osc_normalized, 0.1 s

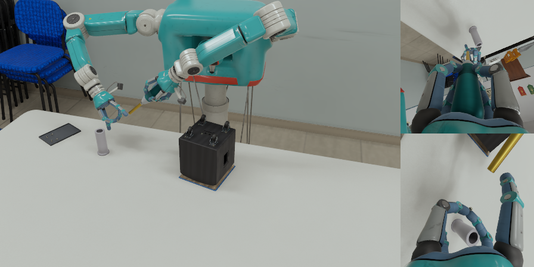R 361 -328 889, 29 62 -73, 90 -43 0, 0, tips 0 -4 111, 76 0 122, 0 6 111, -80 0 120. L 373 -171 1026, -9 -72 -69, 96 12 -26, 26, tips 0 20 122, 20 0 122, 0 -20 122, -21 0 122. Base. Camera 1589 264 1693, -82 -17 -55, -20 98 -1

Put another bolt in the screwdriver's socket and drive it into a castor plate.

[0.001, 0.011, -0.014, 0.000, -0.007, 0.002, 1.00, 0.000, 0.000, 0.000, 0.000, 0.000, 0.000, 0.000, 0.000, 0.000, 0.000, 0.000, 0.000, -0.007, -0.062, -0.061, 0.000, 0.000, 0.000, 0.82, 0.000, 0.000, 0.000, 0.000, 0.000, 0.000, 0.000, 0.000, 0.000, 0.000, 0.000, 0.000, 0.000, 0.000, 0.000]
